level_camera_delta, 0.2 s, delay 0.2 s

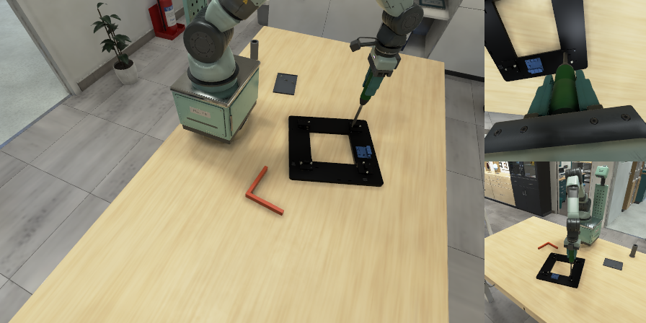R 410 531 713, 0 100 0, 10 0 100, 33. Camera 743, -1 79 61, 100 1 0

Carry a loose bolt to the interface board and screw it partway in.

R498484422500514500467
